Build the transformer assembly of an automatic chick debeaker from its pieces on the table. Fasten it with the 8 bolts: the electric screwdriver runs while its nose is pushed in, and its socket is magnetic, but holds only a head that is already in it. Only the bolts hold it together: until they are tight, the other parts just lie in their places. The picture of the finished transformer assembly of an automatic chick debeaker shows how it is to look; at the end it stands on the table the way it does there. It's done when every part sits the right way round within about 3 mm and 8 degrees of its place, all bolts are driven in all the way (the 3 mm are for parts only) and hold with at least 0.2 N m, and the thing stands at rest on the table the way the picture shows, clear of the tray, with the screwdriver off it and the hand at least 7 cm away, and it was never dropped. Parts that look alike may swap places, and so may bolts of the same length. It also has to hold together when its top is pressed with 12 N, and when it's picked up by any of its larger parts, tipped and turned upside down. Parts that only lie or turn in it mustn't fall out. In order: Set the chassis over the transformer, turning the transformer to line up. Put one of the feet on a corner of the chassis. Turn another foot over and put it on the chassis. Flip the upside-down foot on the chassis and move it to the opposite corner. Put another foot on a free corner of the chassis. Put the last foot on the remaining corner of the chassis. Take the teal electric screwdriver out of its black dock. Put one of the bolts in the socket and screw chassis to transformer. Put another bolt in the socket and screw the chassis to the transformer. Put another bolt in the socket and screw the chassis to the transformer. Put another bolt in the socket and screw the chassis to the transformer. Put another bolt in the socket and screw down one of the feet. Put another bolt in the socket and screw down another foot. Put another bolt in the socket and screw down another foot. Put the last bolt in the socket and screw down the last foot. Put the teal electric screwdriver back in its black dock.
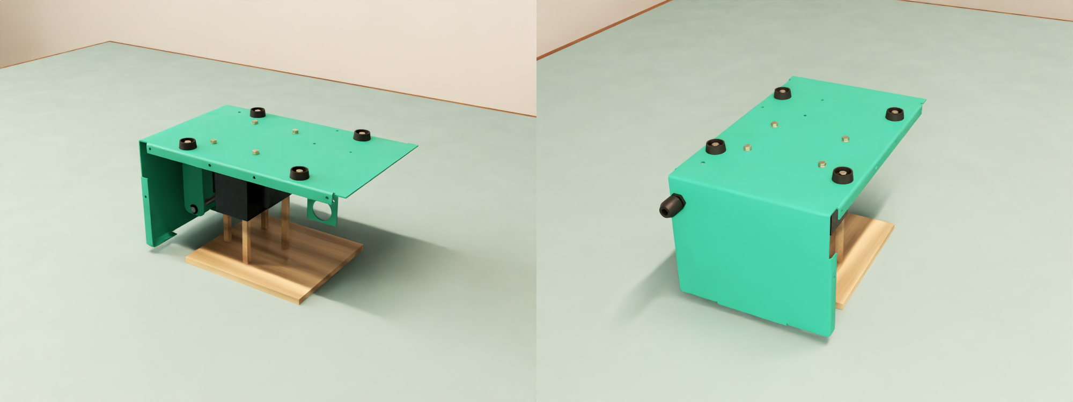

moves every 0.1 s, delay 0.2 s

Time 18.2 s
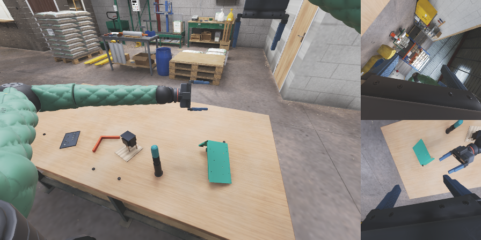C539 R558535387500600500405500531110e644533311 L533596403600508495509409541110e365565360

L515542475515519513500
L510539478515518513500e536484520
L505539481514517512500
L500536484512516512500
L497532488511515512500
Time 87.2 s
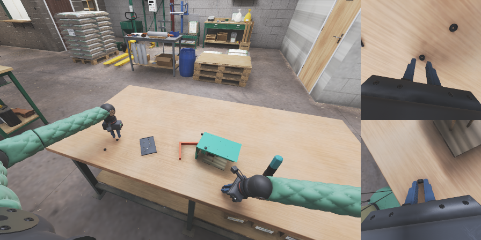C539 R551689342459583538567499575016e676592267 L388687431501600500400501498027e336606319

R501504499500500501500
hold
R501500499500500500511
hold
hold
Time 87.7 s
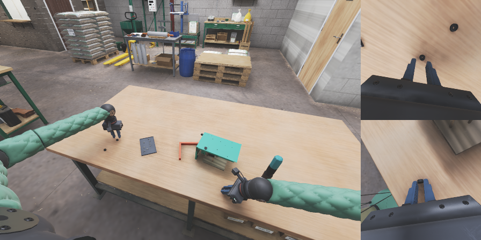C539 R552691342458582538567500575016e676593267 L388687431501600500400501498027e336606318

hold
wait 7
R500499499499500498500
R499499499496500495500
R499499499492500491500
R499499500488500487500e481479546
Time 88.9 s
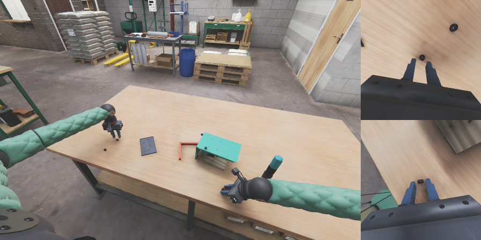C539 R552691342459584537567499575027e675592269 L388687431501600500400501498027e336606319

R498500501485500484500
R498499502484500482500
R498498501483500481500e464478558
R499499499483500481500
R498499499484499482500
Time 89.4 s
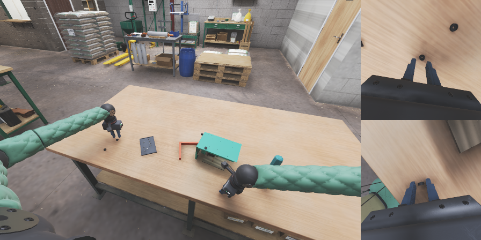C539 R551691343484598515567500575027e663581294 L388687431501600499400501498027e336606318

R499499499485499483500
R499499500487500486500
R500499500490500489500
R500499500493500492500
R500499499495500495497
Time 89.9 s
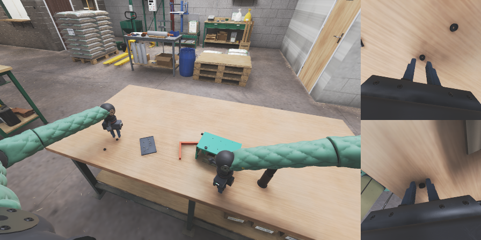C539 R550691343513598488566500575027e647575312 L389686431501600499400501499027e336606318

R500499499498500497500
hold
R501500499500500500500
hold
hold
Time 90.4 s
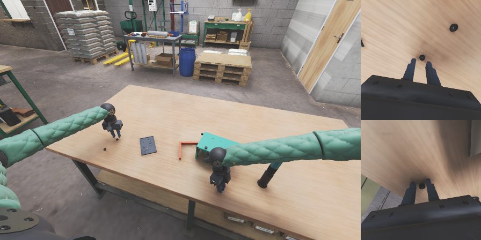C539 R550691343520597483566500575027e643575315 L389686430501600500400501498027e336605318

hold
R500500499500500500497
hold
R500500499500500500497
hold
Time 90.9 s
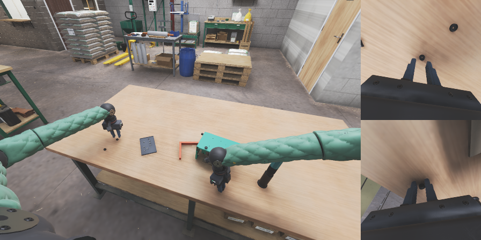C539 R550691344520596483566500575021e643575316 L389686431501600500400501498027e336606318

R500500498500500500497
hold
R501500498501500500497
Re496500503
hold
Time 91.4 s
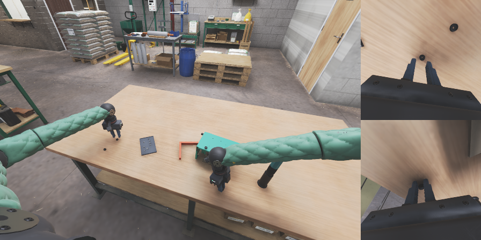C539 R550691343520596482566500575016e643575316 L389686431501600500400501498027e336606318

hold
hold
hold
hold
hold
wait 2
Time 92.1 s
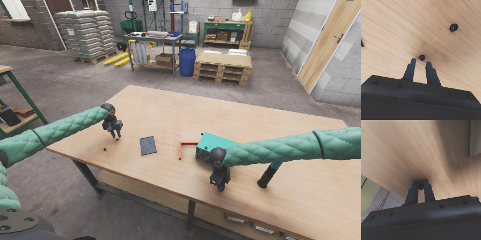C539 R550691343520597483566500575016e643574316 L389686431501600500400501498027e336606318

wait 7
R500497498
R500493498
R501482500498497503500
R501472501495493507500
R502462505492486513500
R503454509488478519500
R505450512486473525500
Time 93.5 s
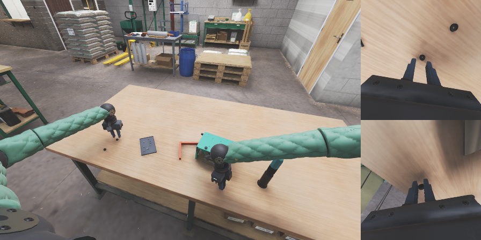C539 R550683344515597480560508579016e648569312 L389686430501600500400501498027e336606318

R506451514486471529500
R509454520488471532500
R511457526491472533500
R513462531494473535500
R515466534496474537500e497524499
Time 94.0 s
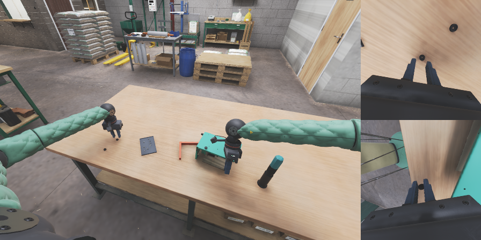C539 R553658353484589458502543590016e658569302 L389686431501600500400501498027e336606318

R515478534498477538500
R515491533501479539500
R513509528502482537500
R511521524503485533500
R507524516503490524500e477536511
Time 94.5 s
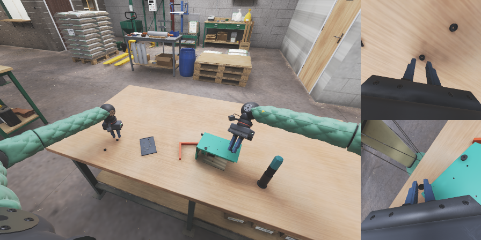C539 R561647371452565440439524575016e655587301 L389687430501600499400501498027e336606318

R504520507502494514500
R502511501501498507500
R500504498
hold
hold
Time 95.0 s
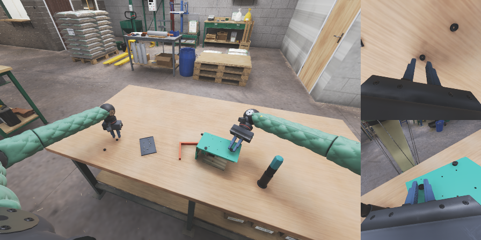C539 R563656377442550435425499567016e650597301 L389687430501600500400501499027e335606317

hold
hold
hold
R499499497
R497500495
R495500491
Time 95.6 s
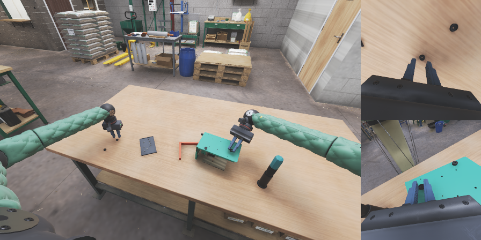C539 R563656377442550436426500567016e650597302 L389687430501600499400501498027e336606317

R492500488
R491501487
R490501486
R492502488500500499500
R495502492
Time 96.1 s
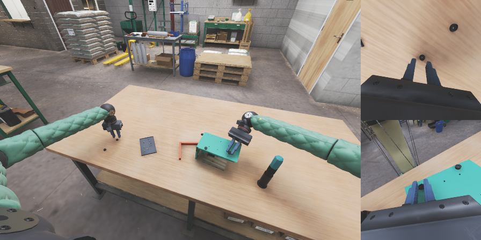C539 R559657372442550436425500567016e652599300 L389687430501600500400501498027e336606318

R498502496
R500503498
hold
R500500499500500500512
hold
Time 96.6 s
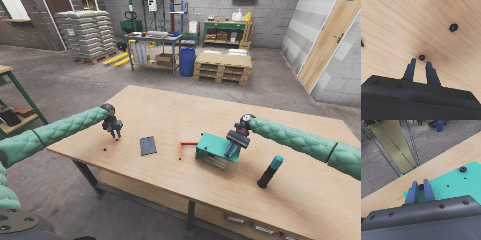C539 R557659370443550435425501567016e652600299 L389687430501600500400501498027e336606318

hold
hold
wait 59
R501497499
R503494501
R504489504501500499500
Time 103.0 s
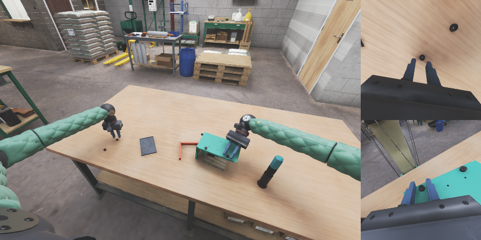C539 R557659370443550435425501567028e652600299 L389687430501600500400501498027e336606318

R503480506503501496500e498485509
R500472507505503491500
R495465507508505484500
R488463507511507479500
R481466509512508478500
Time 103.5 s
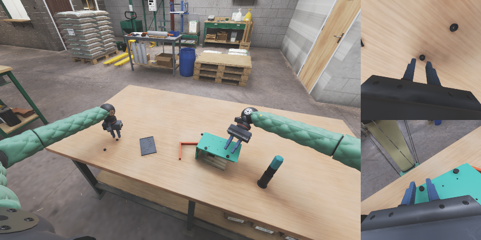C539 R557648373448562442429506570028e654589301 L388687430501600499400501499027e335606317

R475474512513510477500e488458522
R470487514514510478500
R468498515515511478500
R469513514516512479500
R474523512517512480500
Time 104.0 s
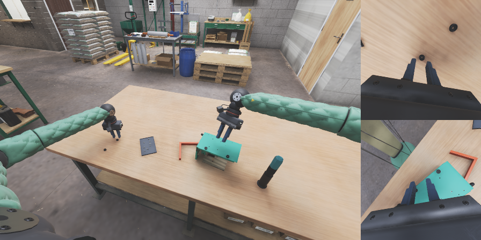C539 R543639380472590468447513583028e649568311 L389687431501600499400501498027e336606318

R482532509517511482500
R488534507516510484500
R493529504511508489500e478501517
R496519501507505494500 Le506508504
R499509500e490505507
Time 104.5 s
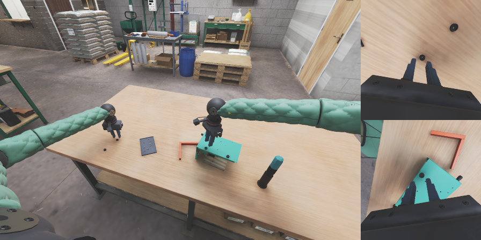C539 R534653386498600497466502594028e637561321 L389686430501600500400501498027e336605318

hold
hold
hold
hold
hold
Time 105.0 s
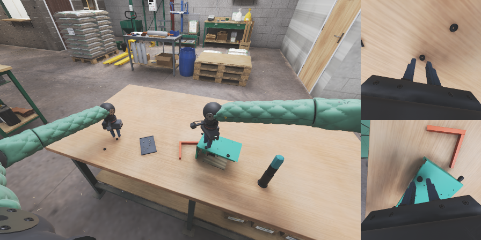C539 R533656386500600500468500595028e636561322 L389685430501600500400501499027e336605317

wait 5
R500499498501500497500
R501499498502500494500
R500499498504500489500
R500500497506500484500
R498500497507500480500
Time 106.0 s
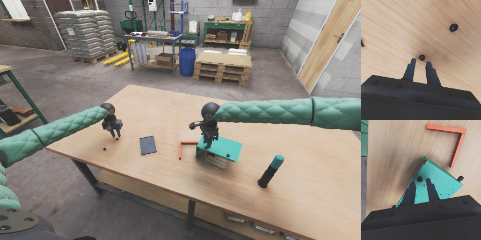C539 R533656386506600502468500595028e632558324 L389685430501600500400501499027e336605317

R499499497507500477500
R499498497507500477500
R499498497508500477500
R499499497508500477500
R499498498507500479500
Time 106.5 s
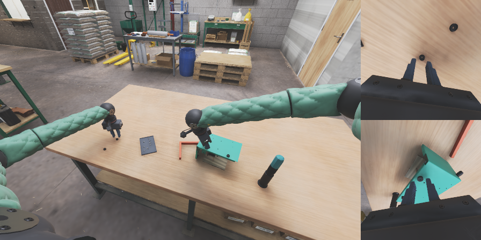C539 R533656385543589514468500595028e613549335 L389686430501600499400501498027e336605317

R501500498505500484500
R502502499504500489500
R503504499502500494500
R503504498
R503504498
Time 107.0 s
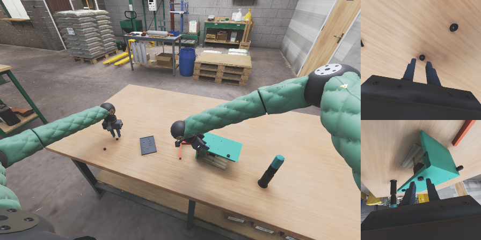C539 R533657385567571522468500595028e597548341 L390685430501600500400501498027e337605317

R502502498500500500497
R501501499
hold
hold
R500500498500500500497
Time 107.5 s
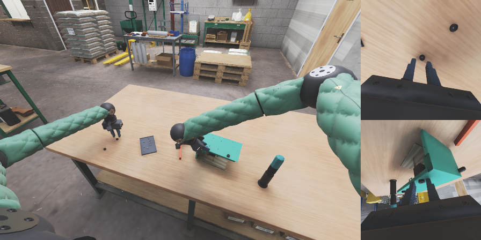C539 R534659385568570522468500595025e597548341 L389685430501600500400501499027e336605317

hold
R500500498500500500497
hold
R501500498500500501497
hold
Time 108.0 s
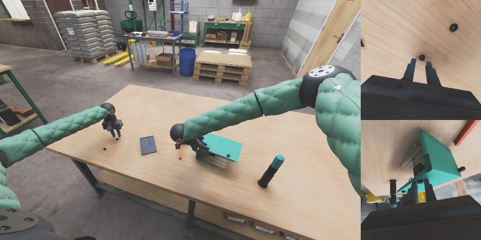C539 R534659385568570523468500595019e597548341 L389685430501600500400501498027e336605317

R501500499499500500497
hold
hold
hold
hold
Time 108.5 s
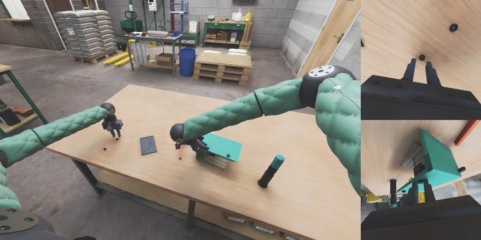C539 R534659385568570522468501595016e597549341 L389685430501600500400501498027e336605318

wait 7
R501499498
R501498498
R501495497501500502500
R501492495502501504500
R502493489504502509500
R503498481506504516500
R504505473508506522500
R504512470509508527500
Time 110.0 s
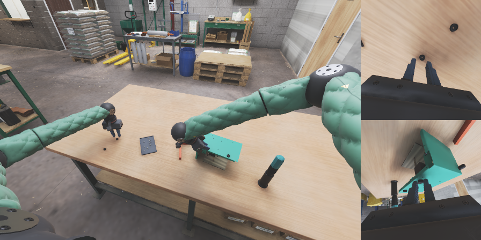C539 R534657381561575524471494595016e607548337 L390685430501600500400501498027e337605317

R503518469508510530500
R502522469507511531500e558537467
R500523470505511530500 Le506507504
R500523471503511531500
R500521473501511532500
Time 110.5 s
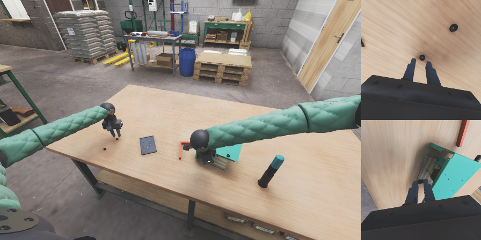C539 R535664367522593529497471596016e637560322 L389683430501600500400501498027e335604318

R501525472499511531500
R500524474498512531500
R499526477496511531500
R499527479495510529500
R500523483495508524500e518530462
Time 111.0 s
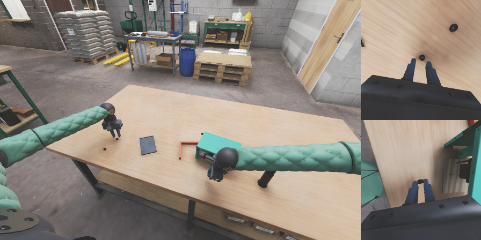C539 R534678353475593528532480593016e661587294 L389685431501600500400501499027e336605318

R500518487496505518500
R500512493498502510500
R500509496499501504500
R500506498
R501503498
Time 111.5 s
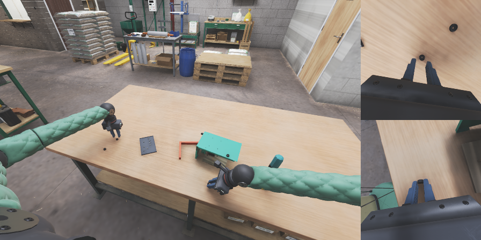C539 R534688347449582525544500590016e667597281 L388685431501600500400501498027e336606318

hold
R501500498500500500512
hold
hold
R500500499
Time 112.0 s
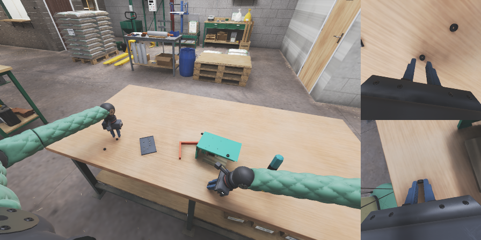C539 R534689347449582526545500589016e667598280 L389685431501600500400501498027e336606318

hold
hold
hold
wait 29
R500500499499500498500
R500500499498500495500
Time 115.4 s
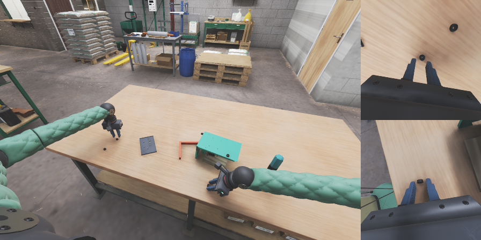C539 R534689347449582525545500589028e667598280 L389685431501600500400501498027e336606318

R499500500495500489500
R498500500492500484500e477485540
R497500499490501481500
R497500499489501478500
R497498499488501477500e459482552
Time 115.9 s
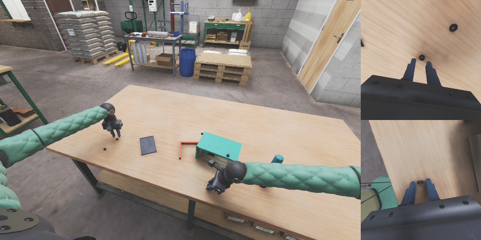C539 R533690347469594516545500589028e660593294 L389686431501600499400501498027e336606318

R498498499488501477500
R499498499489501479500
R498499498490500480500
R499499498491500483500
R499499499493500486500e466494527
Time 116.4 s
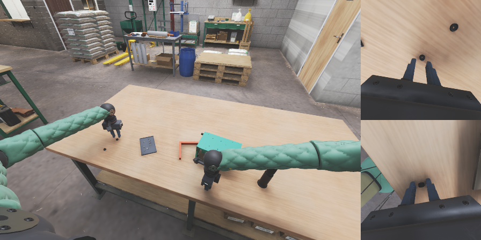C539 R532691347507600496546500589028e640585316 L389686430501600499400501499027e336606318

R500500499495500490500
R500499499497500494497
R500499499499501497500
R500499499500500499508
R500499499500500500497
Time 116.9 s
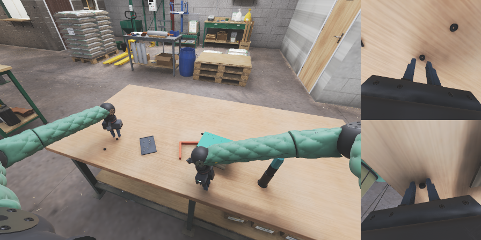C539 R532690346523596488547500588025e630583324 L389685430501600500400501498027e336605318

hold
hold
R501499499500500500497
hold
R501499499500500500497
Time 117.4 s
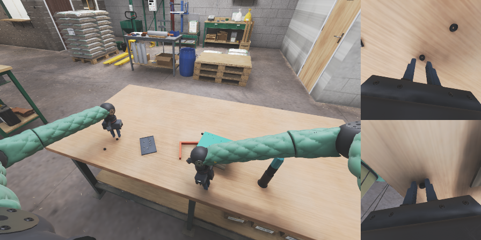C539 R532690347523596487547500588019e630583324 L389685430501600500400501499027e336605318

hold
R500499499501500500497
hold
hold
hold
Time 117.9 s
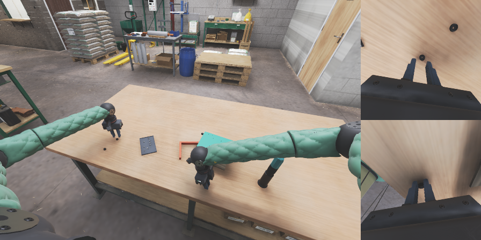C539 R532690347524596488547500588016e630583324 L389685430501600500400501498027e336605318

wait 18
R501497499
R501492499
R502483500500499502500
R503473502500498505500
R508466507500497510500
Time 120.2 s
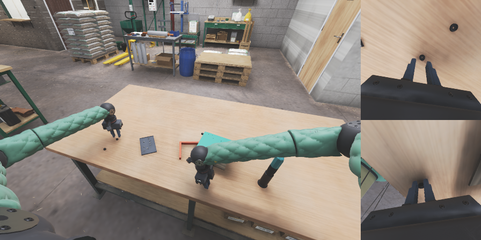C539 R532687347523597488546500589016e631581323 L389686430501600499400501498027e336605317

R512460512499495516500
R517457517500494520500
R521457520501493522500e542489465
R524460523502493522500
R524464525502493522500
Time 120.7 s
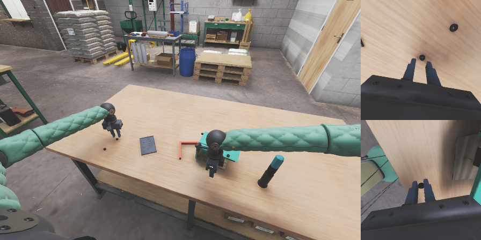C539 R539666354495599489536512593016e651572309 L389685430501600500400501499027e336605318

R527468529503493523500
R529475531503493522500
R533477534504493523500
R532479533506493523500e513520476
R533481533507494522500
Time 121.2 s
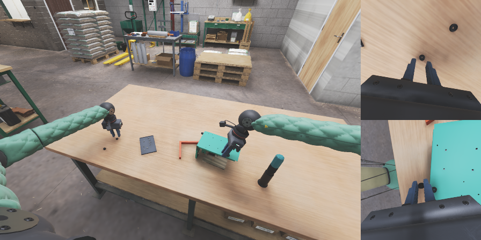C539 R553650371457590490516518597016e667575290 L389684431501600500400501499027e335605318

R532485532507495522500
R532494531507495522500
R531505530508495522500 L500498499
R528516528508496521500
R524523524507497519500
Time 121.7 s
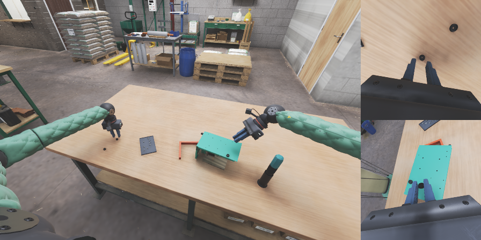C539 R570645388426567495500508600016e670590280 L388685431501600500400501498027e335605318

R516522516505498513500
R509518508503499507500
R504510502502500503500
hold
hold
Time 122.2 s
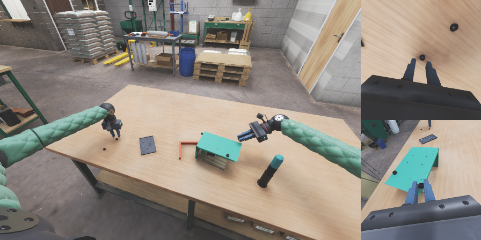C539 R578655396414551497496500600016e665604279 L388685430501600500400501499027e335605317

hold
hold
hold
R500499499
R499499499
R497499499
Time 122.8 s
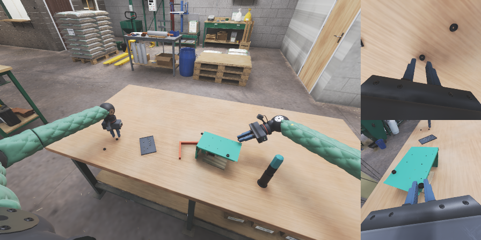C539 R578655396414551497496500600016e665604279 L388685431501600500400501498027e335605318

R493499498
R488500498500500501500e493502509
R486501498
R486501498
R488501499
